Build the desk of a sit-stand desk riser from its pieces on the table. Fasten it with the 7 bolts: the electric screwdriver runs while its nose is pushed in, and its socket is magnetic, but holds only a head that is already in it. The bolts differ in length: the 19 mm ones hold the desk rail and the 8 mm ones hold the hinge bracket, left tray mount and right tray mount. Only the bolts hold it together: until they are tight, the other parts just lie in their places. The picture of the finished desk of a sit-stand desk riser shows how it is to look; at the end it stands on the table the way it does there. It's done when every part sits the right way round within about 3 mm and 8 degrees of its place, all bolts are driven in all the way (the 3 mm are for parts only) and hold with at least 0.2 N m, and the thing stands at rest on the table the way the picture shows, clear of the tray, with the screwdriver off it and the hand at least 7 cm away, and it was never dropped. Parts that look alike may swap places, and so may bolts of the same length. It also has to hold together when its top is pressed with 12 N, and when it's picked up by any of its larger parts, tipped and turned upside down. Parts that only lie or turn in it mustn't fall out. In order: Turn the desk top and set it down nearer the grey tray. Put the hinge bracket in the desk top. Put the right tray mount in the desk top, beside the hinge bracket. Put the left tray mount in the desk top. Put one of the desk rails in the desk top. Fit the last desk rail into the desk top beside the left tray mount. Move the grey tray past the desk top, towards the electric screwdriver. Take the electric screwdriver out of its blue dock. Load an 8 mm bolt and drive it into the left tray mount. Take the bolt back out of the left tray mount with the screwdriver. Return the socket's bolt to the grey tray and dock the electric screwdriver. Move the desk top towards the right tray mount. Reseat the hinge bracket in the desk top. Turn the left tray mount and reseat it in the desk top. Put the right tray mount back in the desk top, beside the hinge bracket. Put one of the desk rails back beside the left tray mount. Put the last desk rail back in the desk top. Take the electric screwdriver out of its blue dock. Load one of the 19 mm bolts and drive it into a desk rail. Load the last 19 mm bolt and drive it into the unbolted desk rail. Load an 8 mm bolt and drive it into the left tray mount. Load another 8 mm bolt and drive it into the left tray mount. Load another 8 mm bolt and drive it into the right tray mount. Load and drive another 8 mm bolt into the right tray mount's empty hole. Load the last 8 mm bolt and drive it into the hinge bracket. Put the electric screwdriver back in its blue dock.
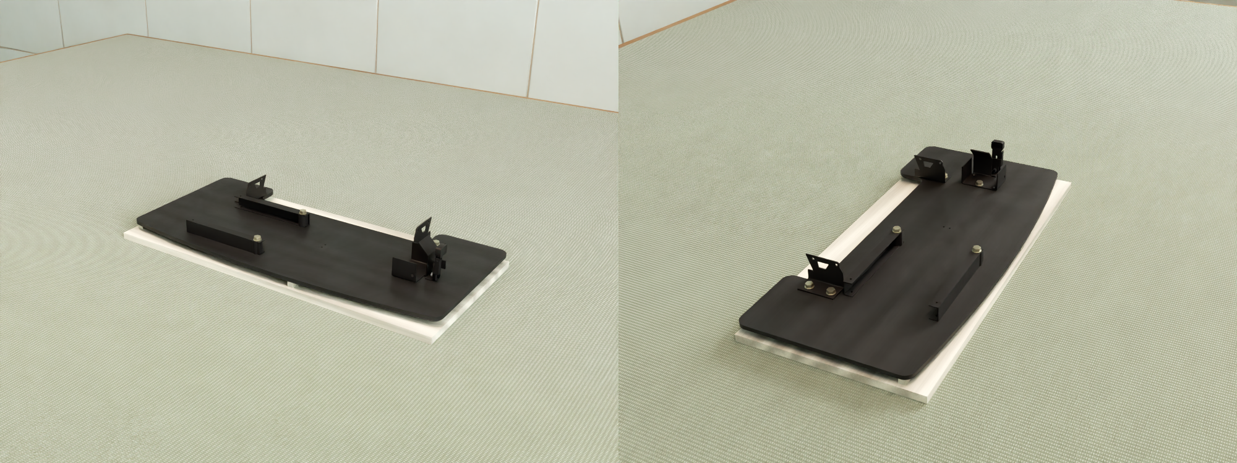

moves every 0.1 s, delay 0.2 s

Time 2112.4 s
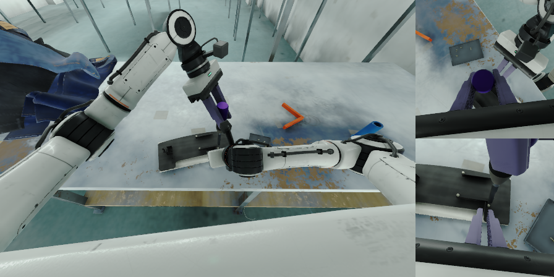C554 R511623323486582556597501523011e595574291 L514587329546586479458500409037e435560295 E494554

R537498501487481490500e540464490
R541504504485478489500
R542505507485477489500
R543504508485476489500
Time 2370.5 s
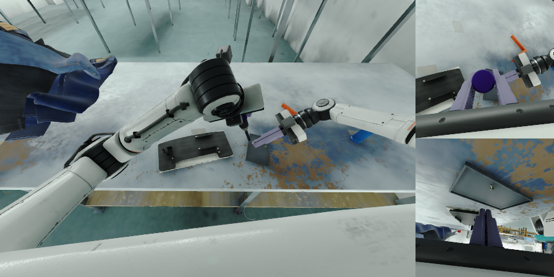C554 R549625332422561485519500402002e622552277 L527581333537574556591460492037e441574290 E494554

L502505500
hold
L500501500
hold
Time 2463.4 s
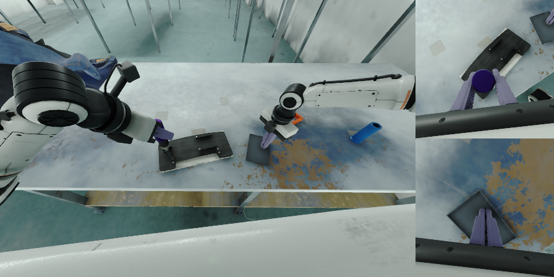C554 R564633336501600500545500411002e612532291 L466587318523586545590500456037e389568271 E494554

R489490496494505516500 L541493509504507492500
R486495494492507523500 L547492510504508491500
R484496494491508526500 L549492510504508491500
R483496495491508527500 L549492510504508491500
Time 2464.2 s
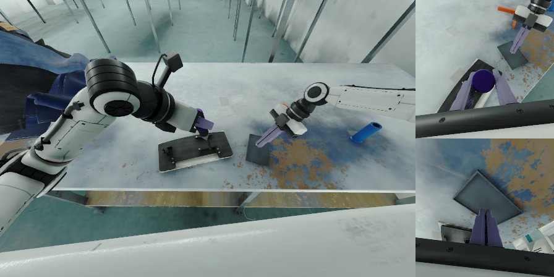C554 R555627333454588487531503405002e621540281 L498583325547576545579487439037e407573281 E494554

R492497498496505514500 L548490509504508491500
R496499499497502508500 L542497507503507492500
R498499500 L534506506503505494500
R499499500500500501500 L523512504502503496500
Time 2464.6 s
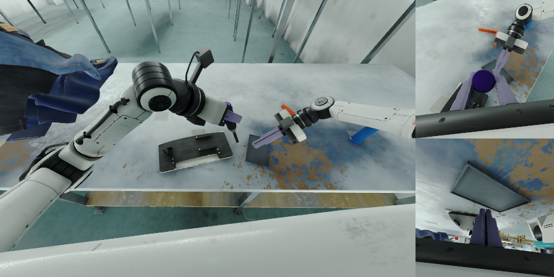C554 R550626332425565486519501402002e622547279 L523579330564565541566480428037e419576285 E494554

L513513502
L506511501
L503508500
L501504499
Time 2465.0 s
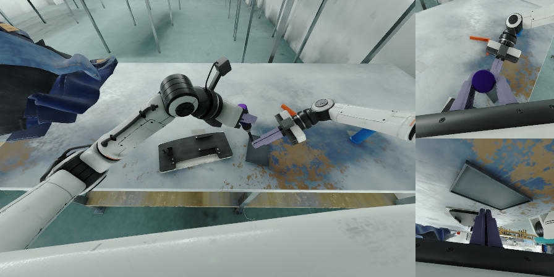C554 R549626332423562485519500402002e621548279 L534584332570560539561478424037e425580284 E494554

hold
hold
hold
hold
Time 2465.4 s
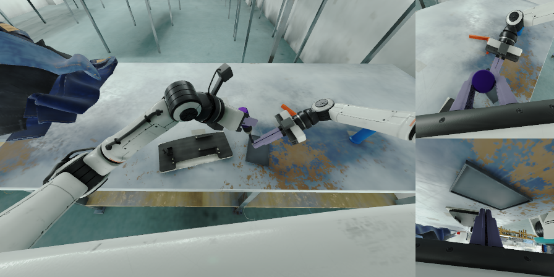C554 R549626332423562485519500402002e621548279 L535586331570560539561478424037e425581283 E494554

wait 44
L500501499
L500503499
L500503499
L500502500
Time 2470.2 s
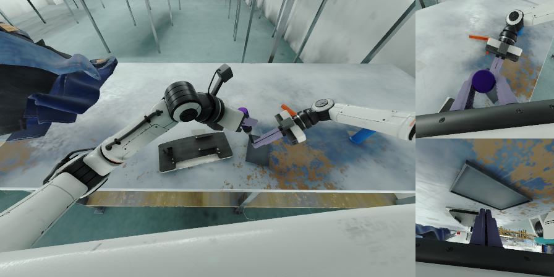C554 R549626332423562485519500402002e621548279 L535586331570560539561478424037e425581283 E494554

L500502500
L501501500
L501501500
hold
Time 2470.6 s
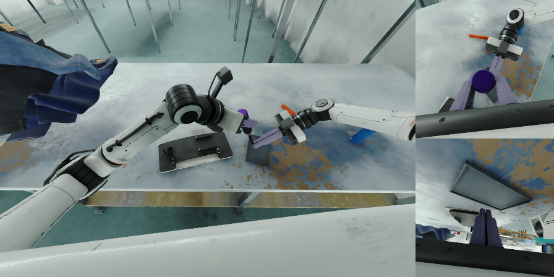C554 R549626332423562485519500402002e621548279 L535588331570560539561478424037e425582282 E494554

L500500500
L500500500
L501501500
hold
L500500500
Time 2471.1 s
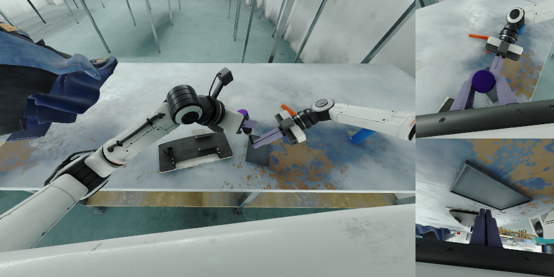C554 R549626332423562485519500402002e621548279 L535588332570560539561478424037e425582282 E494554

L500501500
hold
L501500500
L500500500499497499500
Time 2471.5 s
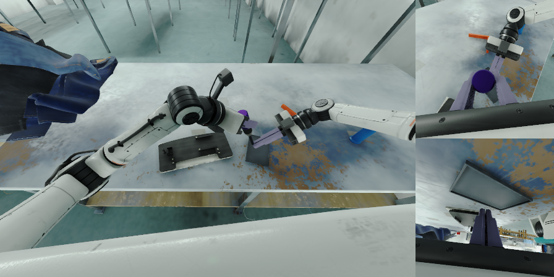C554 R549626332423562485519500402002e621548279 L535589332570560539561478424037e426582282 E494554

L499500501497493499500
L499499501496492499500
L499499501497493499500
L500499500500498499500
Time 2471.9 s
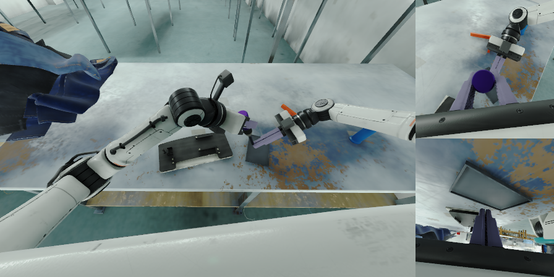C554 R549626332423563485519500402001e621548279 L535590332569560541564477427037e427583282 E494554

L501499499503506500500
L502499498505512501500
L502499497506514501500
L502499497506512500500
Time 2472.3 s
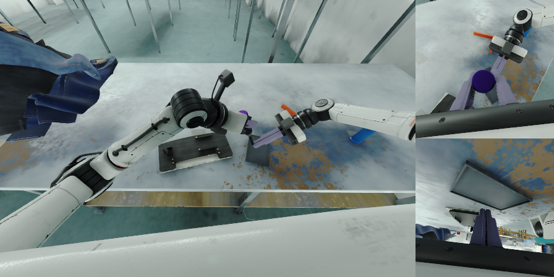C554 R549626332423562485519500402001e621548279 L535589332567561542566476429037e427583282 E494554

L501500498504509500500
L501500500500502500500
L500501501497493499500
L500501501495489498500
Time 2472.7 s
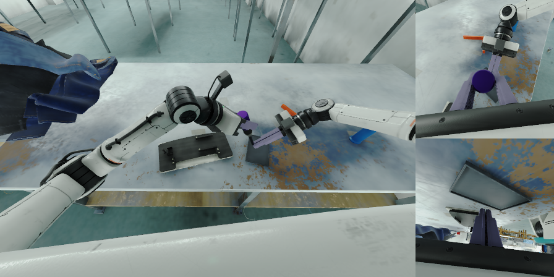C554 R549626332423562485519500402002e621548279 L536589331573559534553483417037e423581282 E494554

L499501501495489498500
L500501501496493499500
L500501501498497499500
hold
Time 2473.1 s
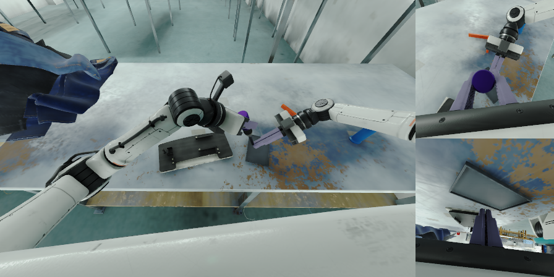C554 R549626332424563485519500402002e621548279 L536590331570560539561478424037e426583282 E494554

hold
L501500500
hold
hold
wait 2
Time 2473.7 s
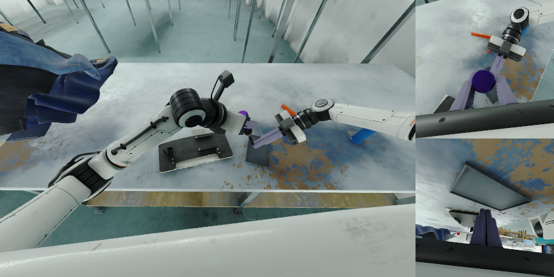C554 R549626332423563485519500402001e621548279 L536590332568560541565476428037e427583282 E494554

hold
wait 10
R499500500500500500514
R499500500500500500511
hold
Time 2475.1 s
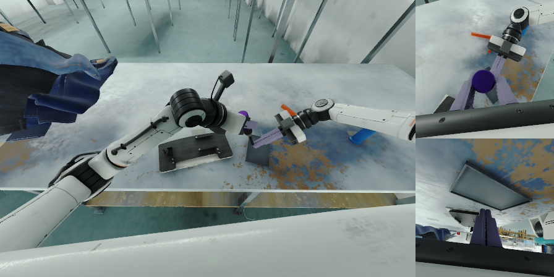C554 R549626332423563485519500402001e621548279 L536590332568560541565476428037e427583282 E494554

hold
hold
R501500499
R503499500
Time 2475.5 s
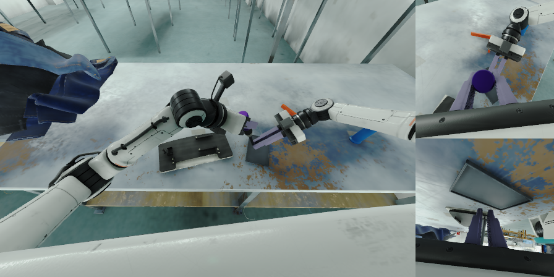C554 R549626332423563485519500402012e621548279 L536590332569560541565476428037e427583282 E494554

R506497501
R509495502500500500510
R513494503
R513495503
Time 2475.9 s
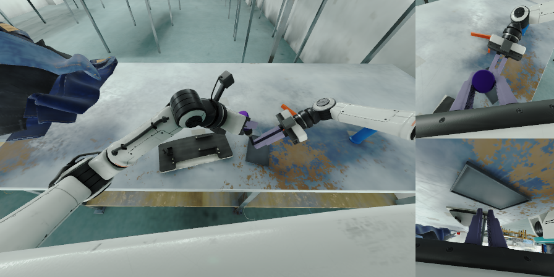C554 R551625332423563485519500402012e622548279 L536590332569560541564476428037e427583282 E494554

R507498501
hold
hold
hold
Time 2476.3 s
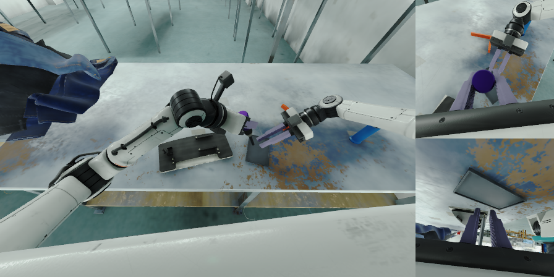C554 R555624333423563485519500402022e622547278 L536590332569560541565476428037e427583282 E494554

hold
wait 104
L500492499
L500483498
L489479499499499502500
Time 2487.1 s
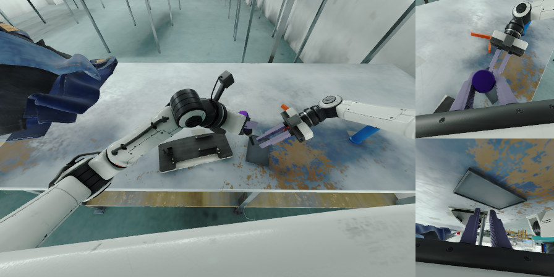C554 R555624333423563485519500402022e622548278 L536590332569560541565476428037e427583282 E494554

R500499500500500500478 L472482500498496505500
R494496500 L460489500498494506500
R486493499 L454498499498494507500
R475490498500501500500 L451502499497494508500
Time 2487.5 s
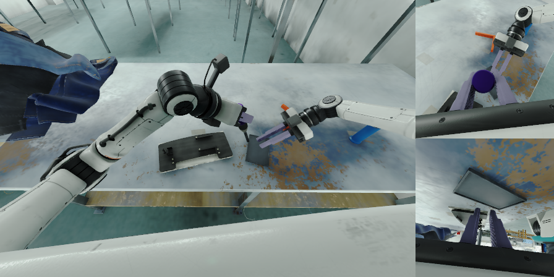C554 R555624333423562485519500402022e622547278 L530583331565563542567477430037e425579284 E494554

R466487498e499493504 L450503500497493508500e472490498
R460487498500501499500 L450503499497493508500
R457489499500502499500 L450502499497494508500
R456492499 L450501500496494508500
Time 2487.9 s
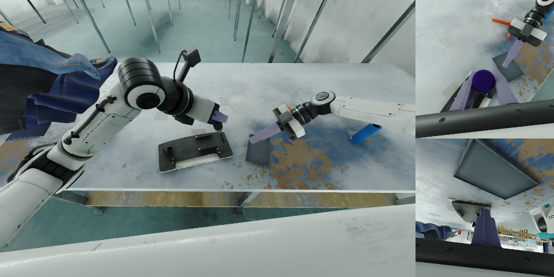C554 R542618333423563486518500402000e622545279 L507582331551573545577484438037e413574283 E494554

R455495499500501500500e486497516 L450501501496493509500
R454496499500502500500 L450502500497493509500
R454497499 L450501499497493508500
R454499498500501500500 L453503498497494507500
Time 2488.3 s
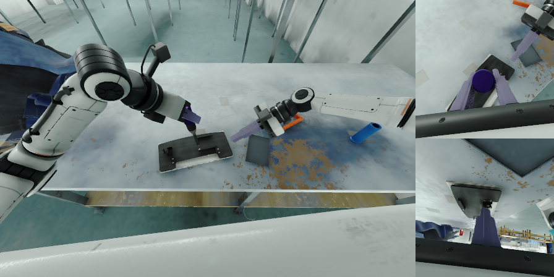C554 R525615332424563487516499401000e617544285 L488583331539580545583490446037e402570280 E494554

R454499498500502500500e477497521 L458504499498495507500
R455500497 L471508498498496505500
R455499497 L486509499
R456502497500502500500 L496510500500499501500
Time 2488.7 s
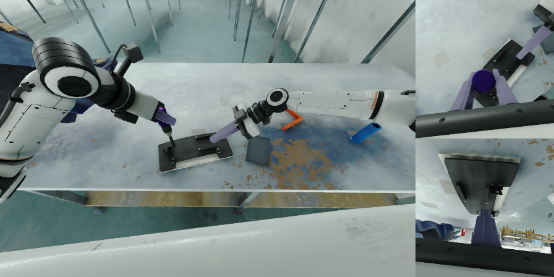C554 R502615331424564489514499401000e608543294 L466585331525586545589499454037e392567274 E494554

R456507498 L500509500
R457511499501502499500 L501506500
R458515499e463503516
R467518499500501500500
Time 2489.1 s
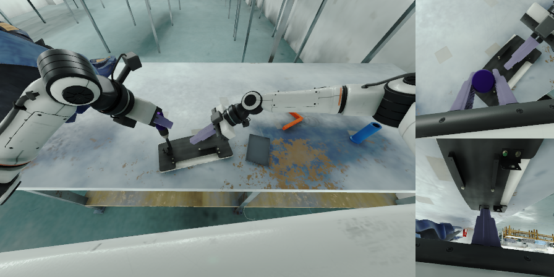C554 R482616330424564490512499401000e595544302 L464589331523586545590500456037e390568272 E494554

R479521499
R490520500
R497516500
R500511500
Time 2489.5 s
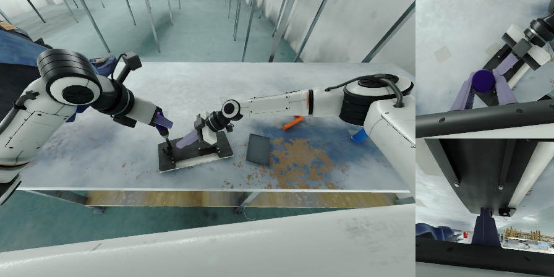C554 R470623330424565491511498401000e582547307 L464589331523586545590499456037e390568272 E494554

R501506500
R501503500
hold
hold
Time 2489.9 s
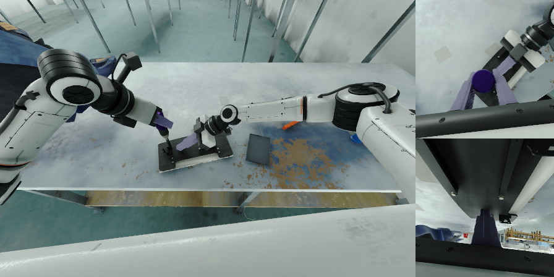C554 R469628330424564491511499401000e580551307 L464589331523586545590499455037e390568272 E494554

hold
hold
hold
hold
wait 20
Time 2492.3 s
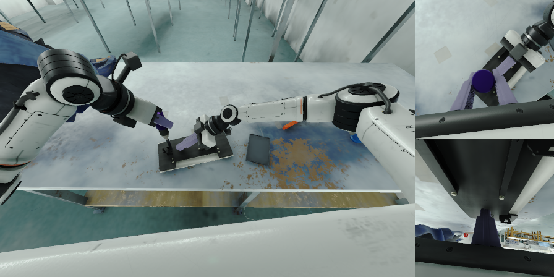C554 R469628330424564492510499401000e580551307 L464589331523586545590499455037e390568272 E494554

hold
hold
hold
hold
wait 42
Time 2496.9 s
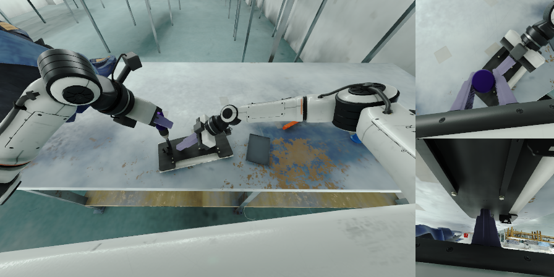C554 R469628330424564492510499401000e580551307 L464589331523586545590499455037e390568272 E494554

hold
hold
hold
hold
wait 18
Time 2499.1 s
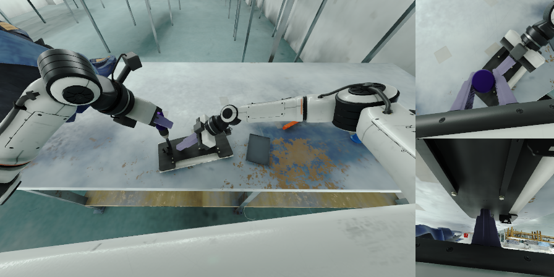C554 R469628330424564492510499401000e580551307 L464589331523586545590499455037e390568272 E494554

hold
hold
hold
hold
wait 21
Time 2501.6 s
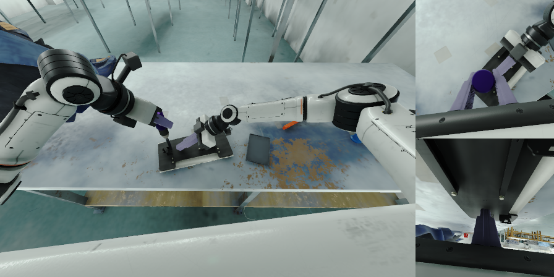C554 R469628330424564492510499401000e580551307 L464589331523586545590499455037e390568272 E494554

hold
hold
hold
hold
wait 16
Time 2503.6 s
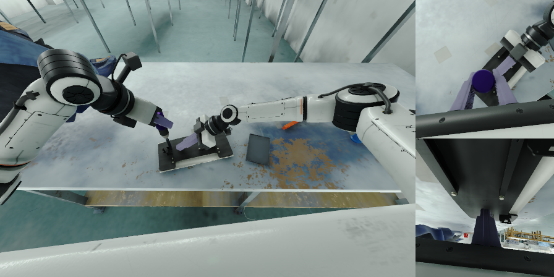C554 R469628330424564492510499401000e580551307 L464589331523586545590499455037e390568272 E494554

hold
hold
hold
hold
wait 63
